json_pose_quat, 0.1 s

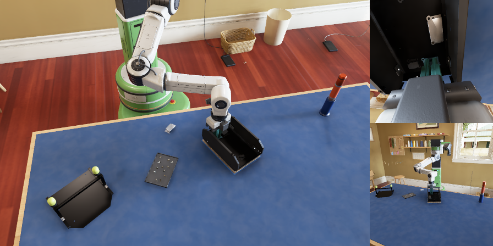R 847 -32 801, 1 0 -100, 11 -99 0, 7. Base. Camera 1489 -558 1819, -57 33 -75, 49 87 0
{"arm": {"position": [0.847, -0.032, 0.801], "rotation": [0.001, -0.999, -0.053, -0.004], "gripper": 0.007}, "base": [0.000, 0.000, 0.000]}

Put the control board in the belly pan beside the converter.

{"arm": {"position": [0.846, -0.032, 0.798], "rotation": [0.001, -0.999, -0.053, -0.005], "gripper": 0.000}}
